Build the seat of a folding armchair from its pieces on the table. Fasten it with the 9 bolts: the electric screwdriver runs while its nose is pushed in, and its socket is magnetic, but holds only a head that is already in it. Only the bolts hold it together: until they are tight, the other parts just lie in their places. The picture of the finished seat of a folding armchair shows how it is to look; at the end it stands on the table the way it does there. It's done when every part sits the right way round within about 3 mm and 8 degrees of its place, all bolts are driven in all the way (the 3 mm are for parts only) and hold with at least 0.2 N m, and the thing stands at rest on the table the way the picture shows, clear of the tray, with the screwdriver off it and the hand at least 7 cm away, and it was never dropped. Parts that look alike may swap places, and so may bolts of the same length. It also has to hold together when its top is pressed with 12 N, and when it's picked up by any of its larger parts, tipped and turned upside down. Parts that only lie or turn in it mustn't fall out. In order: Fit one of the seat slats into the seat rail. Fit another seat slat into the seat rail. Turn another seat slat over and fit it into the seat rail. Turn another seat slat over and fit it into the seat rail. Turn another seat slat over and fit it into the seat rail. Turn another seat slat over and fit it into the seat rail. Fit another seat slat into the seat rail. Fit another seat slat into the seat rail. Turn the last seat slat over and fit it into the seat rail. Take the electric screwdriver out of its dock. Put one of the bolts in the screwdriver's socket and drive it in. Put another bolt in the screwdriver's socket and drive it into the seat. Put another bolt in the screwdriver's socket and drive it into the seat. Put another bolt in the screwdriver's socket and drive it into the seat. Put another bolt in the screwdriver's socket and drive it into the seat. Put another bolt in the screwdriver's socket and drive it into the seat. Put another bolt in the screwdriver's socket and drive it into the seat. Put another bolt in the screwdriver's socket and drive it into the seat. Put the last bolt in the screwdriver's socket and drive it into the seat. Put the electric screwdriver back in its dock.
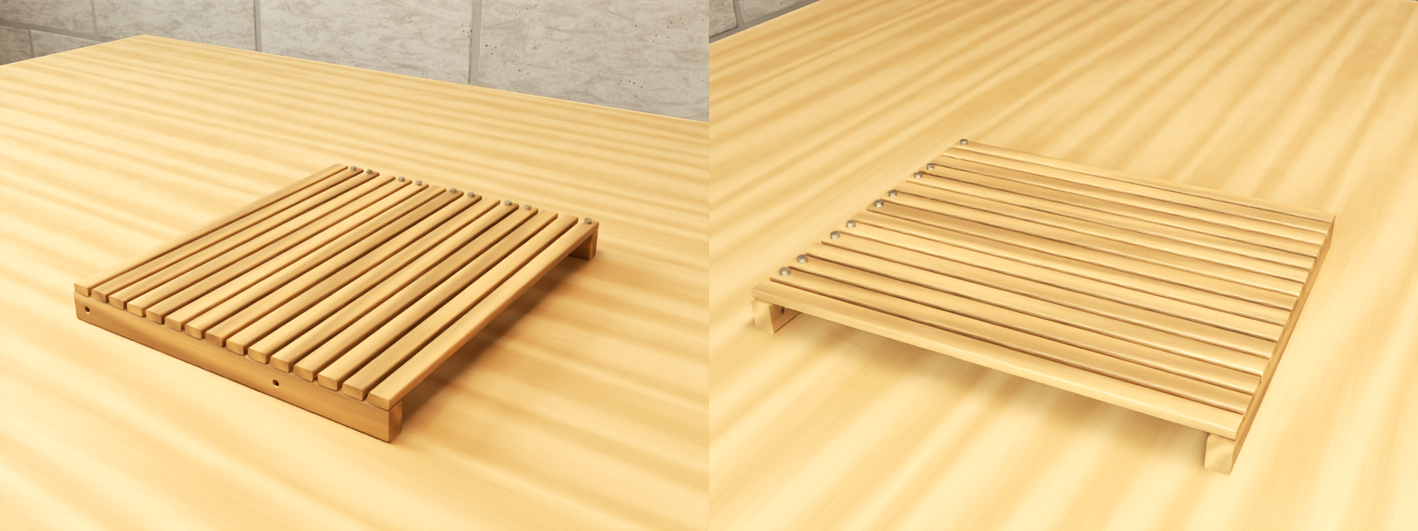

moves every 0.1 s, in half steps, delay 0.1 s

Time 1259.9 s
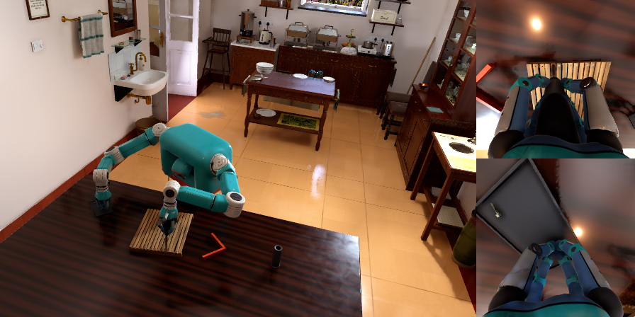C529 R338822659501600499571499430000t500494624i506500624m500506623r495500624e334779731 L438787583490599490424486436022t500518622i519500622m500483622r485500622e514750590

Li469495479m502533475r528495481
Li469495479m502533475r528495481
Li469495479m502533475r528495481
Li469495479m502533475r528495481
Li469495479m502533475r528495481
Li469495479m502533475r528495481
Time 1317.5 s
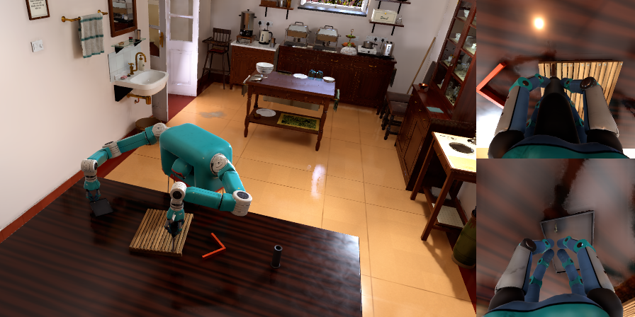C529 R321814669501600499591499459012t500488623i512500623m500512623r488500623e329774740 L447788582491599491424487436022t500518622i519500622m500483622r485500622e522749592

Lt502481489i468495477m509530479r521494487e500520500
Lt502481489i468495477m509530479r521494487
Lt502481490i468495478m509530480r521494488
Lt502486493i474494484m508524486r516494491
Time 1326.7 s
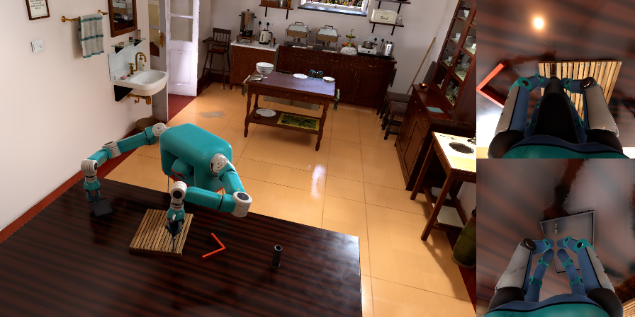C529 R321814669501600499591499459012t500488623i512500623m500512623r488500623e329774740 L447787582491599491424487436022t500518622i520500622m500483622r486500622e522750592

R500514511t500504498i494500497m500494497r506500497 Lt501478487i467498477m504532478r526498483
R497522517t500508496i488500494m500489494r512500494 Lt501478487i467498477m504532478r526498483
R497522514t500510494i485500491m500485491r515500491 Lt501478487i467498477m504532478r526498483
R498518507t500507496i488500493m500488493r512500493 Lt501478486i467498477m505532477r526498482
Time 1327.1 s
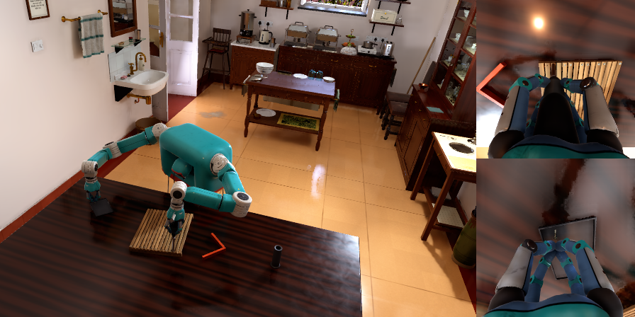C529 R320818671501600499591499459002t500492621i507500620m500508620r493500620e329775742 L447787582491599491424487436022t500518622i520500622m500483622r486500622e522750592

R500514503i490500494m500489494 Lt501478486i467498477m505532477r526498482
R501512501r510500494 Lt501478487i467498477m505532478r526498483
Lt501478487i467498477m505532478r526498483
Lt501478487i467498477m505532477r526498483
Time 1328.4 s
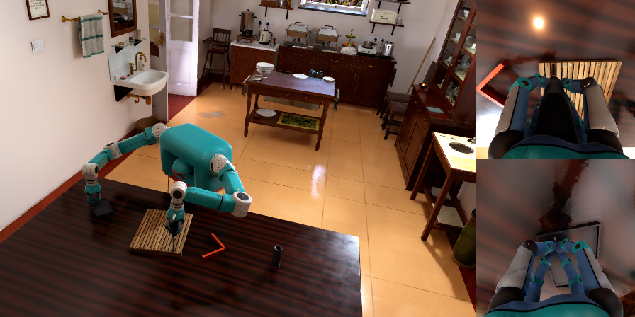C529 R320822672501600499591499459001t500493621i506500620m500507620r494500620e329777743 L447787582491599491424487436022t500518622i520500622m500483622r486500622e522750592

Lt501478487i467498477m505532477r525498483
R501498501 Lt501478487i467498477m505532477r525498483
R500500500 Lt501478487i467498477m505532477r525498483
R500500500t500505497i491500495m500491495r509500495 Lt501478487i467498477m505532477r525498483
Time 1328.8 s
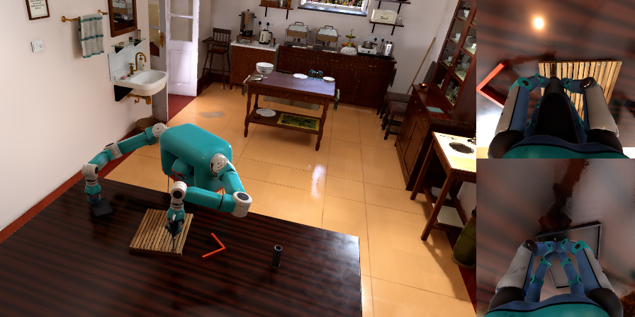C529 R320822672501600499591499459001t500493621i506500620m500507620r494500620e329778743 L447787582491599491424487436022t500518622i520500622m500483622r486500622e522750592

Rt500501500i497500499m500497499r503500499 Lt501478487i467498477m505532477r525498483
Lt501478487i467498477m505532477r525498483
R503500497 Lt501478487i467498477m505532477r525498483
R506500495 Lt501478487i467498477m505532477r525498483
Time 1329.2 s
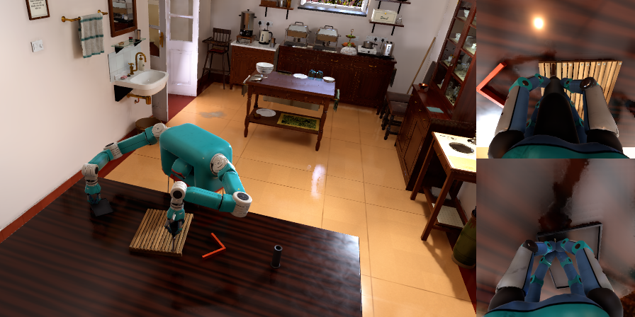C529 R320823672501600499591499459002t500493621i507500621m500508621r494500621e329778743 L447787582491599491424487436022t500518622i520500622m500483622r486500622e522750592

R507498493t500502499m500496498r504500498 Lt501478487i467498477m505532477r525498483
R507498493 Lt501478487i467498477m505532477r525498483
R507498493m500495498 Lt501478487i467498477m505532477r525498483
R506498495r503500499 Lt501478487i467498477m505532477r525498484
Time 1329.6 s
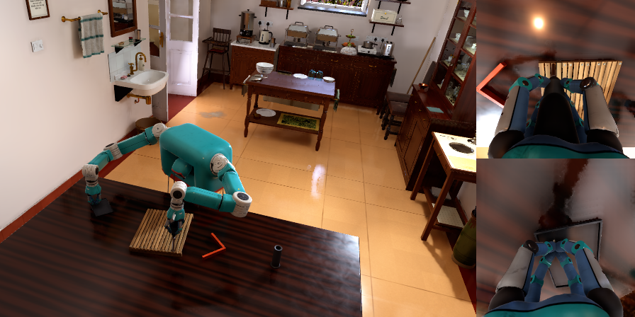C529 R321823670501600499591499459000t500493621i506500620m500506620r494500620e330778742 L447787582491599491424487436022t500518622i520500622m500483622r486500622e522750592

Lt501478487i467498477m505532477r525498484
R503500500r503500499 Lt501478487i467498477m505532477r525498484
Rt500502500i495500498m500496498r504500498 Lt501478487i467498477m505532477r525498484
Rt500502499i494500497m500495497r505500497 Lt501478487i467498477m505532477r525498484
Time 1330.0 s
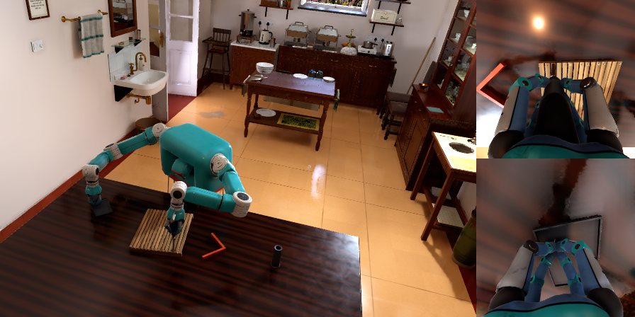C529 R322823669501600499591499459000t500494620i506500621m500506621r495500620e330778741 L447787582491599491424487436022t500518622i520500622m500483622r486500622e522750592

Rt500501500i496500498m500496498r503500498 Lt501478487i467498477m505532477r525498484
Ri494500497m500495497r504500498 Lt501478487i467498477m505532477r525498484
Rt500502499i493500497m500494497r505500498 Lt501478487i467498477m505532477r525498484
R501494501t500501499i495500497m500496497r504500498 Lt501478487i467498477m505532477r525498484
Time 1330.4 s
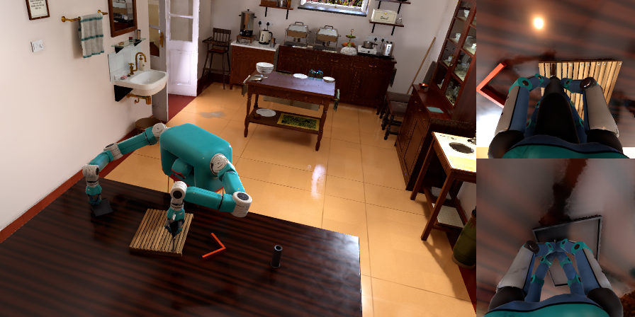C529 R322823669500600499591499459000t500494621i506500621m500506620r495500620e330778741 L447787582491599491424487436022t500518622i520500622m500483622r486500622e522750592

R501486501t500498501i500500499m500501500r499500501 Lt501478487i467498477m505532477r525498484
R502476496t500494502i505500501m500505502r493500502 Lt501478487i467498477m505532477r525498484
R503472492t500494502i506500502m500507502r492500502 Lt501478487i467498477m505532477r525498484
R506470486i506500502m500505502r494500502 Lt501478487i467498477m505532477r525498484
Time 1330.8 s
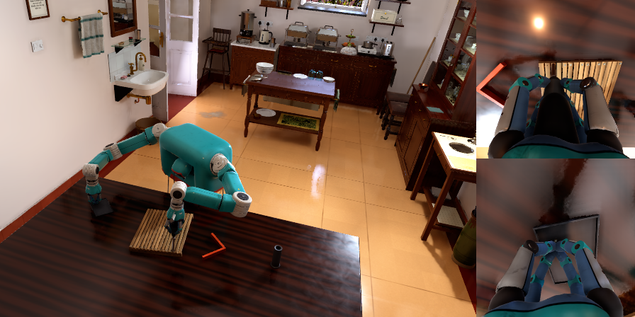C529 R322820669501600499591499459002t500492622i507500621m500507621r493500621e330777741 L447787582491599491424487436022t500518622i520500622m500483622r486500622e522750592

R508470482t500498501 Lt501478487i467498477m505532477r525498484
R506476486 Lt501478487i467498477m505532477r525498484
Lt501478487i467498477m506532477r525498484
Lt501478487i467498477m506532477r525498484
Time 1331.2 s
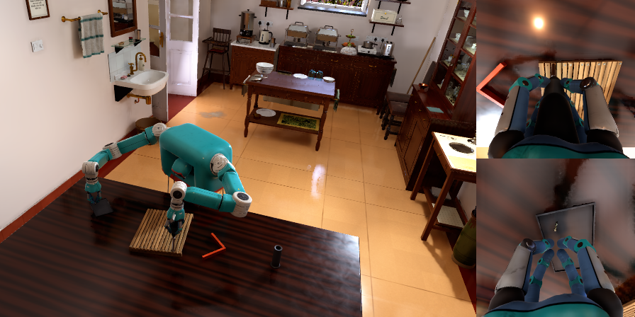C529 R323815666501600499591499459011t500487623i513500623m500512623r488500623e330774737 L447787582491599491424487436022t500518622i520500622m500483622r486500622e522750592

Lt501478487i467498477m506532477r524498484
Lt501478487i467498477m506532477r524498484
Lt501478487i467498477m506532477r524498484
Lt501478487i467498477m506532477r524498484
Lt501478487i467498477m506532477r524498484
Lt501478487i467498477m506532477r524498484
Lt501478487i467498477m506532477r524498484
Lt501478487i467498477m506532477r524498484
Lt501478487i467498477m506532477r524498484
Lt501478487i467498477m506532477r524498484
Lt501478487i467498477m506532477r524498484
Lt501478487i467498477m506532477r524498485
Lt501478487i467498477m506532477r524498485
Lt501478487i467498477m506532477r524498485
Lt501478487i467498477m506532477r524498485
Lt501478487i467498477m506532477r524498485
Lt501478487i467498477m506532477r524498485
Lt501478487i467498477m506532477r524498485
Lt501478487i467498477m506532477r524498485
Lt501478487i467498477m506532477r524498485
Lt501478487i467498477m506532477r524498485
Lt501478487i467498477m506532477r524498485
Lt501478487i467498477m506532477r524498485
Lt501478487i467498477m506532477r524498485
Lt501478487i467498477m506532477r524498485
Lt501478487i467498477m506532477r524498485
Lt501478487i467498477m506532477r524498485
Lt501478487i467498477m506532477r524498485
Lt501478487i467498477m506532477r524498485
Lt501478487i467498477m506532477r524498485
Lt501478487i467498477m506532477r524498485
Lt501478487i467498477m506532477r524498485
Lt501478487i467498477m506532477r524498485
Lt501478487i467498477m506532477r524498485
Lt501478487i467498477m506532477r524498485
Lt501478487i467498477m506532477r523498485
Lt501478487i467498477m506532477r523498485
Lt501478487i467498477m506532477r523498485
Lt501478487i467498477m506532477r523498485
Lt501478487i467498477m506532477r523498485
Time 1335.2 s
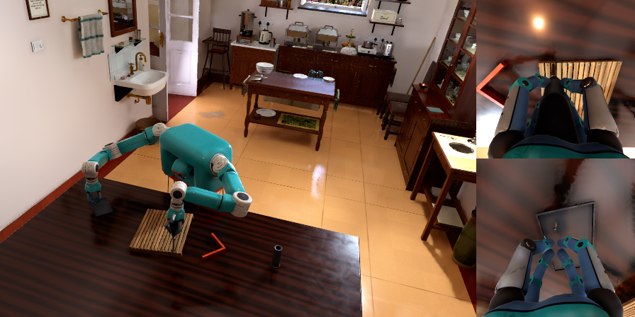C529 R323815666501600499591499459012t500487623i513500623m500512623r488500623e330774737 L447787582491599491424487436022t500518622i520500622m500483622r486500622e522750592

Lt501478487i467498477m507532477r523498485
Lt501478487i467498477m507532477r523498485
Lt501478487i467498477m507532477r523498485
R501496501500508500500 Lt501478487i467498477m507532477r523498485
R497494503500520500500 Lt501478487i467498477m507532477r523498485
R496492504500526500500 Lt501478487i467498477m507532477r523498485
R496492504500526500500e493486507 Lt501478487i467498477m507532477r523498485
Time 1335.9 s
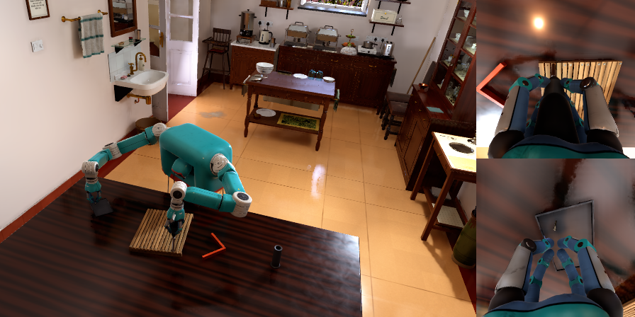C529 R323815666501600499588499453012t500487623i513500623m500512623r488500623e330774737 L447787582491599491424487436022t500518622i520500622m500483622r486500622e522750592

R498494504500518500500 Lt501478487i467498477m507532477r523498485
Lt501478487i467498477m507532477r523498486
Lt501478487i467498477m507532477r523498486
Lt501478487i467498477m507532477r523498486
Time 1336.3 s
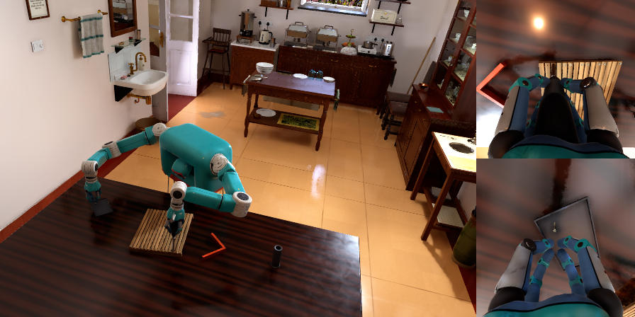C529 R322814667501600499581499442012t500487623i513500623m500512623r488500623e329773738 L447787582491599491424487436022t500518622i520500622m500483622r486500622e522750592

Lt501478487i467498477m507532477r523498486
Lt501478487i467498477m507532477r523498486
Lt501478487i467498477m507532477r523498486
Lt501478487i467498477m507532477r523498486
Lt501478487i467498477m507532477r523498486
Lt501478487i467498477m507532477r523498486
Lt501479487i467498477m507532477r523498486
Lt501479487i467498477m507532477r523498486
Lt501478487i467498477m507532477r523498486
Lt501478487i467498477m507532477r523498486
Lt502478487i467498477m507532477r523498486
Lt502479487i467498477m507532477r523498486
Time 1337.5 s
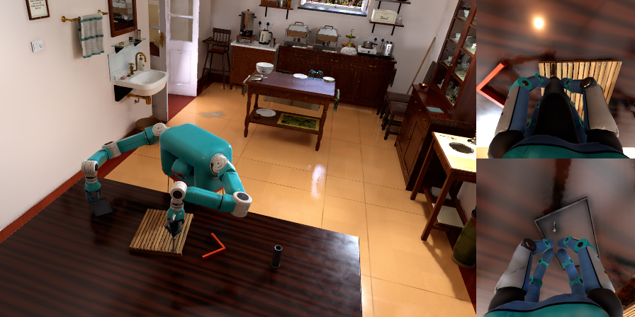C529 R322814667501600499582499442012t500487623i513500623m500512623r488500623e329773738 L447787582491599491424487436022t500518622i520500622m500483622r486500622e522750592

Lt502479487i467498477m507532477r523498486
Lt502478487i467498477m507532477r523498486
Lt502478487i467498477m507532477r523498486
Lt502479487i467498477m507532477r523498486
Lt502479487i467498477m507532477r523498486
Lt502479487i467498477m507532477r523498486
Lt502478487i467498477m507532477r523498486
Lt502478487i467498477m507532477r523498486
Lt502479487i467498477m507532477r523498486
Lt502479487i467498477m507532477r523498486
Lt502479487i467498477m507532477r523498486
Lt502479487i467498477m507532477r522498486
Lt502479487i467498477m507532476r522498486
Lt502479487i467498477m507532477r522498486
Lt502479487i467498477m507532477r522498486
Lt502479487i467498477m507532477r522498486
Lt502479487i467498477m507532477r522498486
Lt502479487i467498477m507532477r522498486
R500498506 Lt502479487i467498477m507532477r522498486
R497506517 Lt502479487i467498477m507532477r522498486
R496512528 Lt502479487i467498477m507532477r522498486
R496516534 Lt502479487i467498477m507532477r522498486
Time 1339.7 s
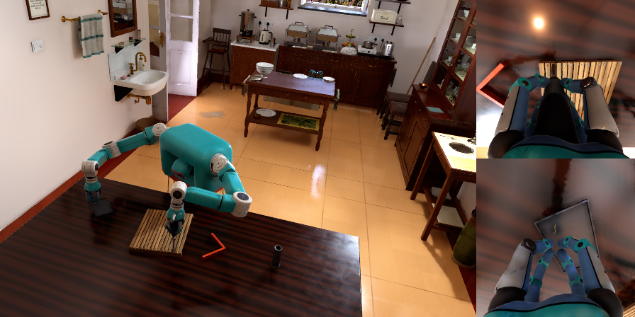C529 R322815668501600499582499442012t500487623i513500623m500512623r488500623e329773740 L447787582491599491424487436022t500518622i520500622m500483622r486500622e522750592

R495516530 Lt502479487i467498477m507532476r522498486
R498516518500502500500 Lt502479487i467498477m507532476r522498486
R500512508 Lt502479487i467498477m507532476r522498486
R500512503 Lt502479487i467498477m508532477r522498486
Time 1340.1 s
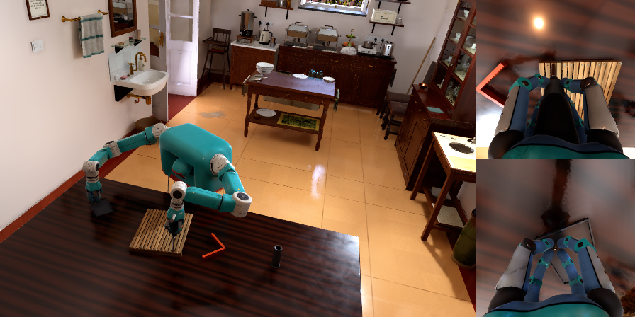C529 R321819674501600499581499442012t500487623i513500623m500512623r488500623e328776746 L447787582491599491424487436022t500518622i520500622m500483622r486500622e522750592

R500510500 Lt502479487i467498477m508532477r522498486
Lt502479487i467498477m508532477r522498486
Lt502479487i467498477m508532476r522498486
Lt502479487i467498477m508532476r522498486
Lt502479487i467498477m508532477r522498486
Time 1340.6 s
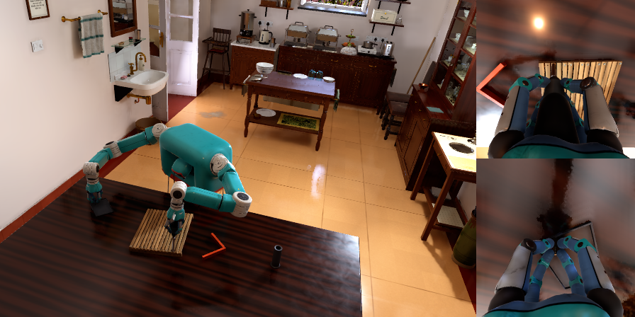C529 R321822674501600500581499441011t500488623i513500623m500512623r488500623e328777746 L447787582491599491424487436022t500518622i520500622m500483622r486500622e522750592

Lt502479487i467498477m508532477r522498486
Lt502479487i467498477m508532476r522498486
Rt500499500 Lt502479487i467498477m508532476r522498486
R501500499 Lt502479487i467498477m508532476r522498486
Lt502479487i467498477m508532477r522498486
Lt502479487i467498477m508532477r522498486
R500498500t500503500i496500500m500496500r504500500 Lt502479487i467498477m508532477r522498486
Rt500504500r505500500 Lt502479487i467498477m508532476r522498486
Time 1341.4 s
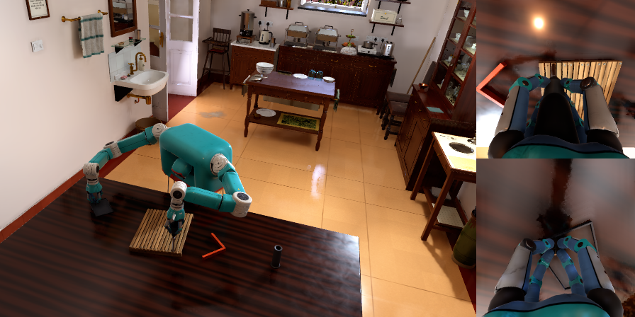C529 R321822674501600499581499441011t500488623i513500623m500512623r488500623e328777746 L447787582491599491424487436022t500518622i520500622m500483622r486500622e522750592

Ri495500500m500495500r505500500 Lt502479487i467498477m508532476r522498486
Rt500504500i495500500m500495500r506500500 Lt502479487i467498477m508532477r522498487
R501498501t500504501i495500500m500495500r506500500 Lt502479487i467498477m508532477r522498487
Rt500505500i494500499m500494499 Lt502479487i467498477m508532477r522498487
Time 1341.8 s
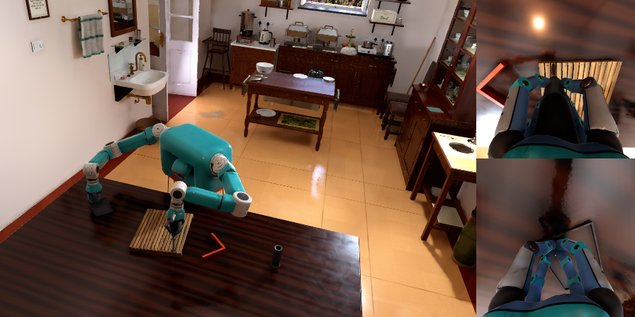C529 R321822674501600499581499441003t500492623i509500624m500508624r492500624e328777746 L447787582491599491424487436022t500518622i520500622m500483622r486500622e522750592

R501502501t500502499i496500498m500496498r504500498 Lt502479487i467498477m508532477r522498487
Rt500507496i490500495m500490495r511500494 Lt502479487i467498477m508532476r522498486
Rt500511494i484500491m500484491r517500490 Lt502479487i467498477m508532476r522498486
Rt500514492i480500488m500480488r520500487 Lt502479487i467498477m508532477r522498487
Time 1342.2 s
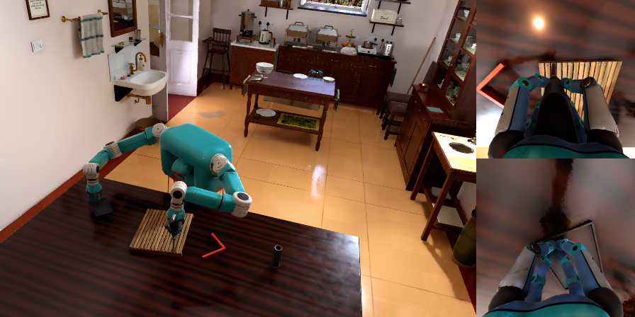C529 R321822674501600499581499441000t500493624i507500624m500506624r494500624e328777746 L447787582491599491424487436022t500518622i520500622m500483622r486500622e522750592

Rm500481488 L500500500t502479487i467498477m508532477r522498487
Rr520500488 Lt502479487i467498477m508532477r522498487
Lt502479487i467498477m508532477r522498487
Lt502479487i467498477m508532477r522498487
R501504501r520500488 Lt502479487i467498477m508532477r522498487
Lt502479487i467498477m508532477r522498487
R501502501 Lt502479487i467498477m508532477r522498487
Lt502479487i467498477m508532476r522498486
Lt502479487i467498477m508532477r522498487
Lt502479487i467498477m508532477r522498487
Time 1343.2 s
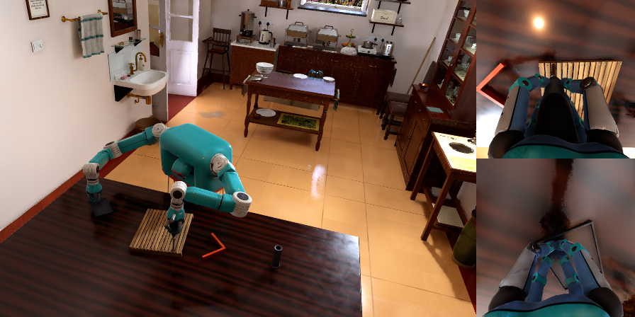C529 R321822674501600499581499441000t500494624i507500624m500505624r495500624e328777746 L447787582491599491424487436022t500518622i520500622m500483622r486500622e522750592

Lt502479487i467498477m508532477r522498487
Lt502479487i467498477m508532477r522498487
Lt502479487i467498477m508532477r522498487
Re503510500 Lt502479487i467498477m508532477r522498487
Lt502479487i467498477m508532477r521498487
Lt502479487i467498477m508532476r521498486
Lt502479487i467498477m508532477r521498487
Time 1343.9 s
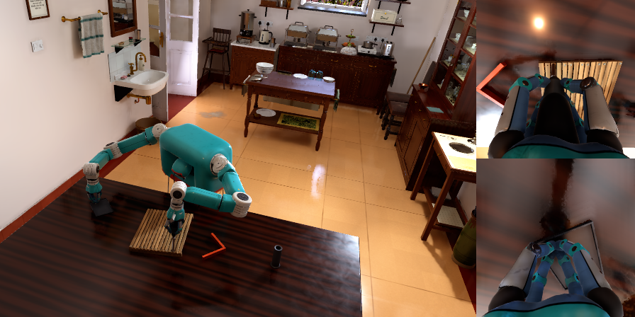C529 R321822674501600499581499441000t500494624i507500624m500505624r495500624e329778746 L447787582491599491424487436022t500518622i520500622m500483622r485500622e522751592

Lt502479487i467498477m508532477r521498487
Lt502479487i467498477m508532477r521498487
Lt502479487i467498477m508532477r521498487
Lt502479487i467498477m508532477r521498487
Lt502479487i467498477m508532477r521498487
Lt502479487i467498477m508532477r521498487
Lt502479487i467498477m508532477r521498487
Lt502479487i467498477m508532477r521498487
Lt502479487i467498477m509532477r521498487
Lt502479487i467498477m509532476r521498487
Lt502479487i467498477m509532476r521498487
Lt502479487i467498477m509532477r521498487
Lt502479487i467498477m509532477r521498487
Lt502479487i467498477m509532477r521498487
Lt502479487i467498477m509532476r521498487
Lt502479487i467498477m509532476r521498487
Lt502479487i467498477m509532477r521498487
Lt502479487i467498477m509532477r521498487
Lt502479487i467498477m509532476r521498487
Lt502479487i467498477m509532476r521498487
Lt502479487i467498477m509532477r521498487
Lt502479487i467498477m509532477r521498487
Lt502479487i467498477m509532476r521498487
Lt502479487i467498477m509532476r521498487
Lt502479487i467498477m509532477r521498487
Lt502479487i467498477m509532477r521498487
Lt502479487i467498477m509532476r521498487
Lt502479487i467498477m509532476r521498487
Lt502479487i467498477m509532477r521498487
Lt502479487i467498477m509532477r521498487
Lt502479487i467498477m509532476r521498487
Lt502479487i467498477m509532476r521498487
Lt502479487i467498477m509532477r521498487
Lt502479487i467498477m509532477r521498487
Lt502479487i467498477m509532476r521498487
Lt502479487i467498477m509532476r521498487
Lt502479487i467498477m509532477r521498487
Lt502479487i467498477m509532477r521498487
Lt502479487i467498477m509532476r521498487
Lt502479487i467498477m509532476r521498487
Lt502479487i467498477m509532477r521498487
Lt502479487i467498477m509532477r521498487
Lt502479487i467498477m509532476r521498487
Lt502479487i467498477m509532476r521498487
Lt502479487i467498477m509532477r521498487
Lt502479487i467498477m509532477r521498487
Lt502479487i467498477m509532477r521498487
L503500500501500501500t502479487i467498477m509532476r521498487
R499492501 L511500497503500509500t502479487i467498477m509532476r521498487
R499482501500498500500 L523502495505500517500t502479487i467498477m509532476r521498487
R501476501499494499500 L533506491508500526500t502479487i467498477m509532477r521498487
